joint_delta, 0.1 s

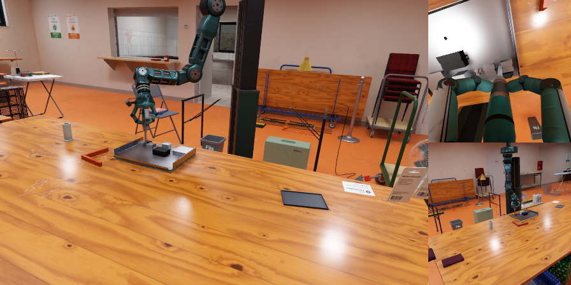R joints -21 12 84 40 -92 97, 403 198 123, -1 0 -100, 28 -96 -1, 24, tips 0 -21 135, 18 10 134, -17 10 134. Torso joints 815. Base. Camera 231 1474 494, -12 -93 -34, -99 11 5

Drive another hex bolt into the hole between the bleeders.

R500500502500499501485t501512491i484485485m511498493 B500500500
